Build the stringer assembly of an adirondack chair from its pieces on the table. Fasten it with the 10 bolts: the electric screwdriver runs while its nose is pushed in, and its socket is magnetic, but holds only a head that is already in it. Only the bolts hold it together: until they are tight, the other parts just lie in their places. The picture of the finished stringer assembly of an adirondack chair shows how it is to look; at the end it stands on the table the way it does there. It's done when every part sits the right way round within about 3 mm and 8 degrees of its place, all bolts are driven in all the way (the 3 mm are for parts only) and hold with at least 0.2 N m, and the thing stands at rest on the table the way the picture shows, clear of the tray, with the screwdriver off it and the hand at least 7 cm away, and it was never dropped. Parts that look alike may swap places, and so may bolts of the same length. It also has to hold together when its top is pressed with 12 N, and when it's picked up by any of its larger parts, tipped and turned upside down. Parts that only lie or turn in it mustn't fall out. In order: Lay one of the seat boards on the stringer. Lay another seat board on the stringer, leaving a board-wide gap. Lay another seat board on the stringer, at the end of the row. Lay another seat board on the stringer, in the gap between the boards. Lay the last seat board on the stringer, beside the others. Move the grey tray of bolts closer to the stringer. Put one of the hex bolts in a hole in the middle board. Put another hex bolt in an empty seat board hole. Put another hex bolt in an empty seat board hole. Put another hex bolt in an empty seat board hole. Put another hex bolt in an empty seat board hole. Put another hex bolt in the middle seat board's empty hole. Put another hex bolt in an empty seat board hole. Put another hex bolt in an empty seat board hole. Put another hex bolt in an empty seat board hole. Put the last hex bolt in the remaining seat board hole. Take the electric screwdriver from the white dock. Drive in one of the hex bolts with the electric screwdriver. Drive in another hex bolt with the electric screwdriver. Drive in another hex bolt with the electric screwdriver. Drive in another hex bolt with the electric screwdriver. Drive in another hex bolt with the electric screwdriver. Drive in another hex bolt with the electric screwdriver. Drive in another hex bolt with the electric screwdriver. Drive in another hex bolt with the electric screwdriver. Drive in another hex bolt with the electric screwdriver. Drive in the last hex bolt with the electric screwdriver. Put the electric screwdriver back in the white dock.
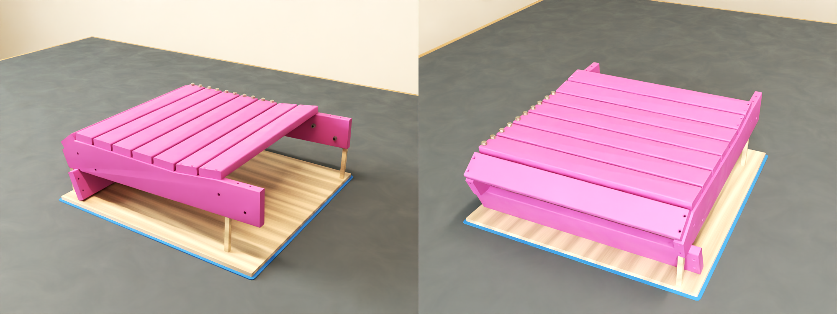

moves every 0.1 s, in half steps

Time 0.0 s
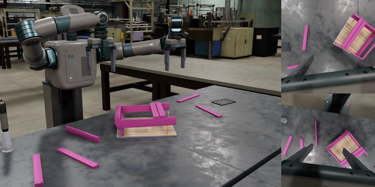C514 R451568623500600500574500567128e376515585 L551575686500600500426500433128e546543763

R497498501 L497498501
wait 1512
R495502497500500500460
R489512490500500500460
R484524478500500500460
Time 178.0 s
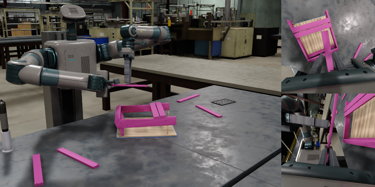C514 R459587637514525596496597475009e365556574 L483584634497597477486477404042e533526718

L499518497
L498512499
hold
hold
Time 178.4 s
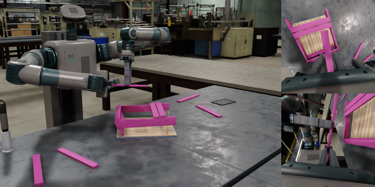C514 R459587637514525596496597475009e365556574 L483586633497597477486477404042e533528718

L498500504500500500460
L498498504500500500460
L499498502500500500463
hold
L499498502
hold
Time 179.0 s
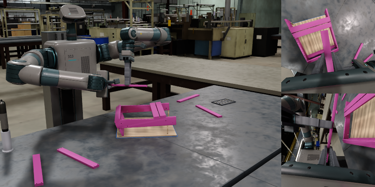C514 R459587637514525596496597475009e365556574 L483587633497597477486477404029e533528718

hold
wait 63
R499498502498500499539
hold
hold
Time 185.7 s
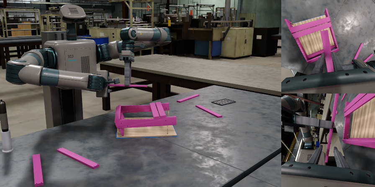C514 R459587637514525596496597475048e365556574 L483587633497597477486477404029e533528718

R498498504500500500500
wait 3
R498498495
R496494482
R492486462
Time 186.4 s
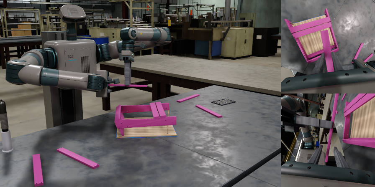C514 R459586636514525596496597475048e365556574 L483587633497597477486477404029e533528718

R490478441
R485472414496500503500 L500494509500502500500
R480470389491500504500 L502490519500504500500
R475472373484502510500 L503488526501512498500
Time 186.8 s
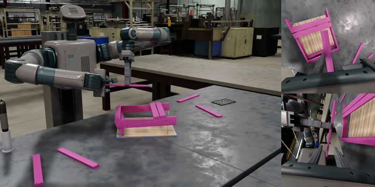C514 R457583624514527595496596474048e364554574 L483586634497597477485477404029e533528718

R472476365478504513500e513454505 L503488529502520496500
R471484367469504518500 L503494524505530494500e504500506
R471494371462506521500 L504500518506538492500
R470502382459508524500 L505506512507544490500
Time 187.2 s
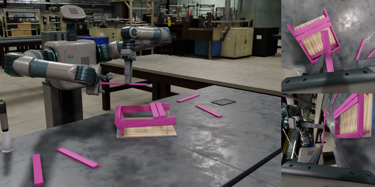C514 R453580604513540591488591461048e365546575 L483585637497598479472479406029e534527720

R468512394455510527500 L503516508508548488500
R467516405453512526500 L502520505506550488500
R470520413452512525500 L501524503507552490500
R470522418452514525500 L502526501507552490500
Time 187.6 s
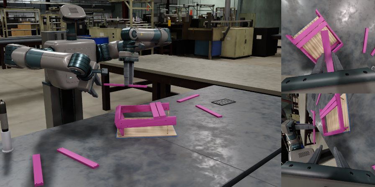C514 R449583588512561578474578443048e365538576 L484588638498599484448485416029e534529718

R470524422452514523500 L502526496507552490500
R471526425451516522500 L502528492507552490500
R470528427452516520500 L501532489506552492500
R471532429452518520500 L501534489506552492500
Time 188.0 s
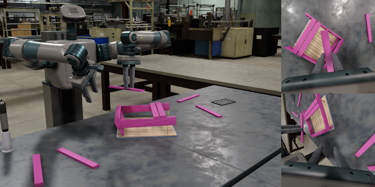C514 R444587576509580560460558429048e363531577 L484593637499599488426491433029e533533714

R472534432453518519500 L499534488507552495500
R473536433452520516500 L499538488507552495500
R472538432452520516500 L500542491507552495500e489526472
R470542431451520513500 L501548489507552495500
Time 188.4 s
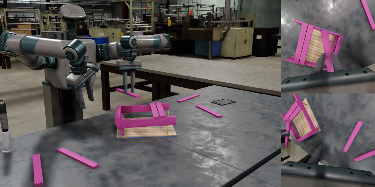C514 R440593565506593537448535422048e360526578 L484599634499600492410496456029e532537710

R469546433451520513500e481474506 L502554487507550495500
R468548435454520511500 L503560486507548495500
R465548435458518508500 L503564486506544496500
R464546439465514507500 L499568488505538498500
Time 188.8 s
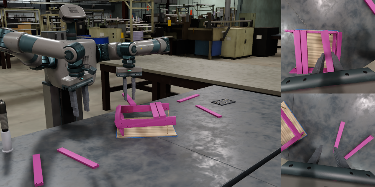C514 R435601555502599514438512422048e356522579 L484608632500600497402499481029e530541706

R466540443473510504500 L500566491505532498500
R473532452483508503500 L500560496503522499500
R481524463490504502500 L500548500
R487516478 L499532502500506500500
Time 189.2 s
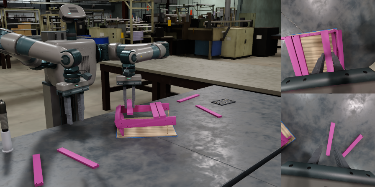C514 R431607546501600502434502425048e353523578 L485618631500600499400500495029e530548704

R492508489 L499516502
hold
R497500501
hold
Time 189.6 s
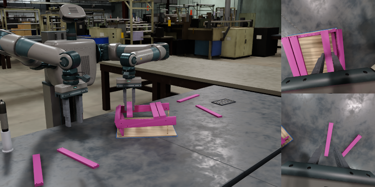C514 R430608544500600501434501425048e353524578 L484620630500600499400500496029e530549703

hold
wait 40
L500502504
L502506505
L501510507
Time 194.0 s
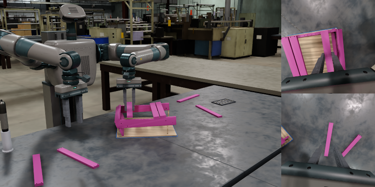C514 R430608544500600501434501425048e353524578 L485621631500600499400500496029e530549703

L501512507
L502512505
L500510504
L501506503
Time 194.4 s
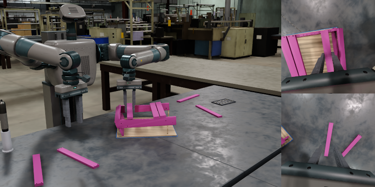C514 R430608544500600501434501425048e353524578 L485623631500600499400500496029e530551704

L501504503
L499504502
hold
L498502504
hold
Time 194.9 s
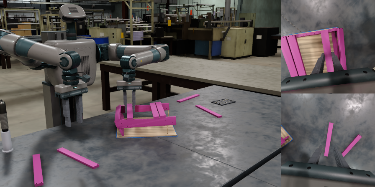C514 R430608544500600501434501425048e353524578 L485623631501600499400501496029e530551704

hold
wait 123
L498502504500502500515
R501508503 L498502504500502500509
R501522503
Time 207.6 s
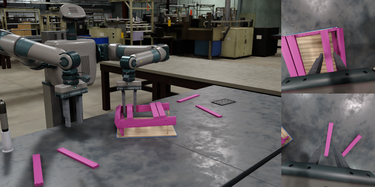C514 R430608544500600501434501425048e353524578 L485624631501600499400501496038e530551704

R501544503 L501498503
R502564501
R500584500 L502488501
R498600499 L504472502
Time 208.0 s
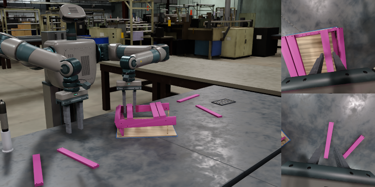C514 R430617544500600501434501425048e354528577 L485624631501600499400501497038e530551704

R498602499498500499500 L505450507
R499600502 L510430521
R501586503 L522420540e517454538
R503574504 L536420561
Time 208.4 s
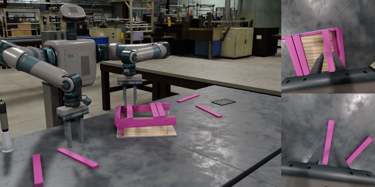C514 R430633544500600501434501425048e355536575 L486615633501600499400501497038e531546706

R503554504e510548494 L552428587
R500540504 L562438608502500501500
L569456620
L572472628
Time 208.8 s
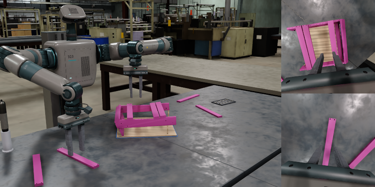C514 R430640544500600501434501425048e356542574 L494605647501600499400500497038e538541721

R499502502 L574486632e544502639
L577494631
L572498624
L567502617
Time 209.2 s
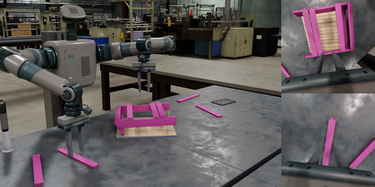C514 R430641544501600501434501425048e356542574 L506604666500600499400500497038e544541743

L555502600502500501500
L543500583
L531500563
L522500545
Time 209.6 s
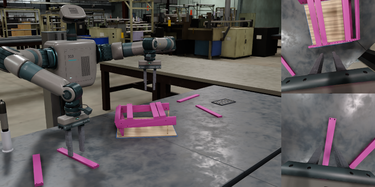C514 R430641544501600501434501425048e356543574 L514604680500600499400500497038e546544759

L512500529
L508500515
hold
hold
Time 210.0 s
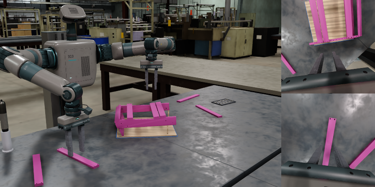C514 R430641544501600501434501425048e356543574 L516604683500600499400500497038e546544763

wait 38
R499500502
R499508502
R500518504500500500494
R500524504
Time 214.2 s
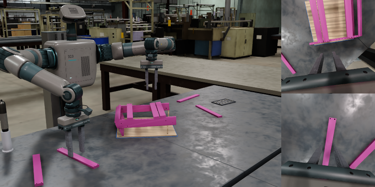C514 R430642544501600501434501425044e356543574 L516604684500600500400500497038e546544763

R500526504
R499520502
R499516502
hold
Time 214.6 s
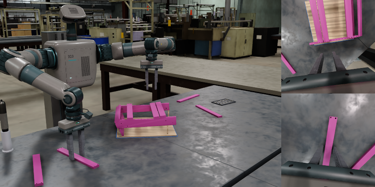C514 R430646544500600501434501425042e357545574 L516604684500600500400500497038e546544763

hold
hold
R499498502500500500460
R499498502500500500460
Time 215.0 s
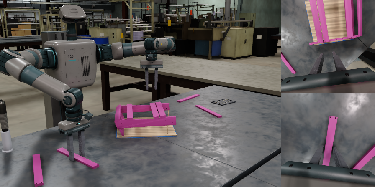C514 R430647544500600501434501425042e357546574 L516604684500600500400500497038e546544763

R499498502500500500460
R499498502500500500490
R499498502500500500490
R499498502500500500490
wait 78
R499496502 L497498501500500500510
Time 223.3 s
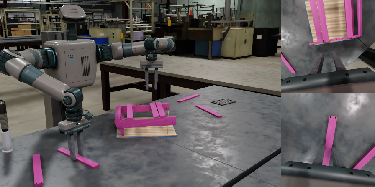C514 R430646544501600501434501425029e357546574 L516604684500600500400500497038e546544763

R499486502 L496490496499498502500
R499470502 L494480490498496504500
R500444504501502498500 L489466481494490508500e499484493
R498420508502504496500e481470502 L486456475489484512500
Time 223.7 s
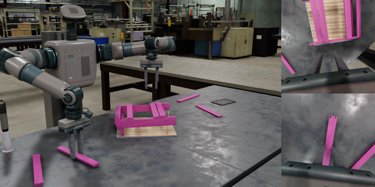C514 R431643544501600501434501425029e356544574 L515602682498600499400498495048e546543762

R503394517506506492500 L483452471484478519500
R505376525511510488500 L483452471481472524500
R512368538518514482500 L483456471481468529500
R516366548524518479500 L485458472482466531500
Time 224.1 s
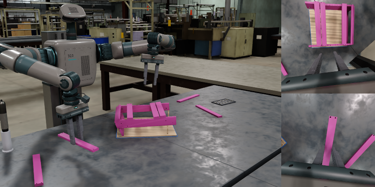C514 R431627547506600505431508428029e350538575 L513595678488599489402486482048e546542765

R521374556529520474500 L485464472481466533500
R522382558532522472500 L484466474482466536500
R524394564537524472500e454488506 L481468475482466536500
R524404568537524472500 L481466475484466537500
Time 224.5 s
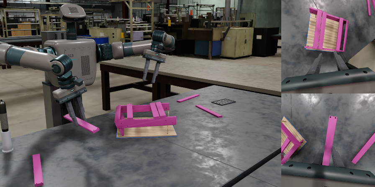C514 R435608556521596519426528439029e342534576 L510590673474594477411467468048e545544770

R525412571539524472500 L483468476486468537500
R524418573540524473500 L483468476486468540500
R524426573542524474500 L482470478488470541500
R524430573544524475500 L482470478489470544500
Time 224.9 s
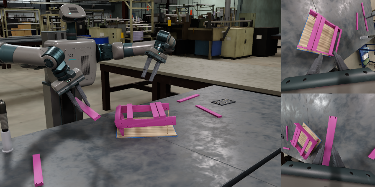C514 R439596566538586534425550457029e334534577 L508586669461585465427448456048e545548775

R525434575544522475500 L480470477490472542500
R526434578544520475500 L480472477491472545500
R527438579546520476500 L479474476493474546500
R527442579546518476500 L480474474493474546500
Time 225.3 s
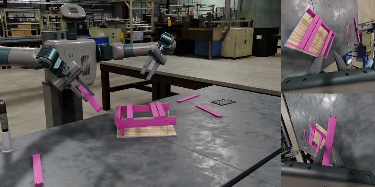C514 R443586578552571547428566479029e328538577 L505581665449572454447431450048e545551779

R529448580548518477500 L480474474494476546500e497522514
R530450582548516480500e477532502 L478474473494476546500
R532448588548514480500 L476476472496478547500
R534444591550512481500 L474476471496480547500
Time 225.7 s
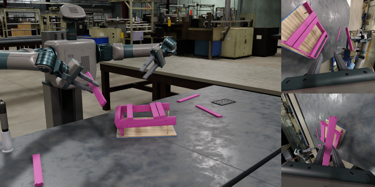C514 R447578590564552557435576503029e323543578 L502578661439557445473420447048e544555782

R535444599550512481500 L473476473498482548500
R535442603550510481500 L474474471497484550500
R537444608549508482500 L471472469499484551500
R537446613547506481500 L468474466499486551500
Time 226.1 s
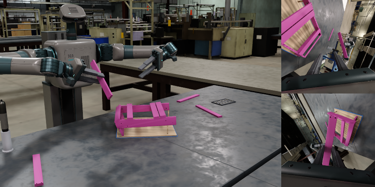C514 R453570605571529564444578527029e321548578 L498574656432540439499416446048e544559782

R542450620545506482500e522540491 L465476462499488551500
R547452625541504485500 L461478458499490551500e501562471
R548454623536502487500e547536488 L455478452501492552500e500576460
R542460616530502490500 L450480448502494550500e498594447
